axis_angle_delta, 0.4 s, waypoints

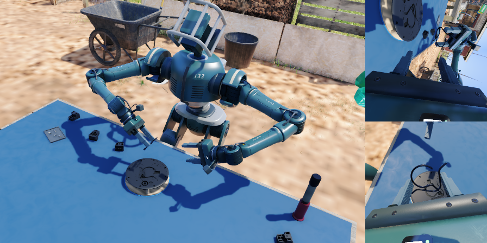R 432 -3 174, -2 80 -59, 91 27 33, 63. L 414 173 180, -1 -92 -39, -6 -39 92, 60. Base. Camera 1257 552 980, -74 -36 -57, -48 87 7

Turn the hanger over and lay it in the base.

right position: 2.3 1.2 -2.1; rotation: -0.93 -0.25 0.26 28.1; gripper: 5.3
left position: 1.4 10.0 -2.4; rotation: 0.77 -0.53 -0.37 21.0
base: 0.0 0.0 0.0
